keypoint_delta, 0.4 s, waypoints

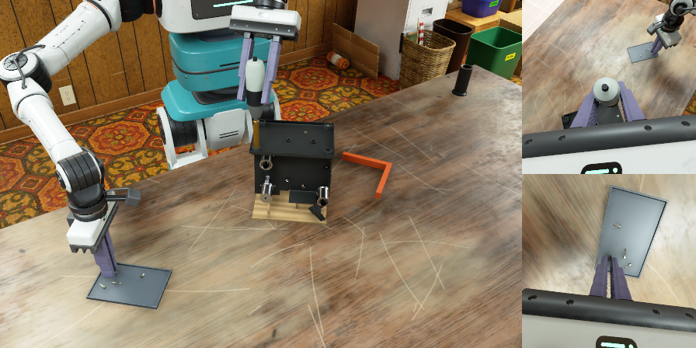R -322 783 662, 0 100 0, -10 0 -100, 6. L -17 471 829, -17 81 -56, -96 0 29, 37. Base. Camera 798, 0 63 78, 100 1 0

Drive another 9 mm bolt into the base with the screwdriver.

R500501499499500494500500506 L500503499509501499490502505 B500500500
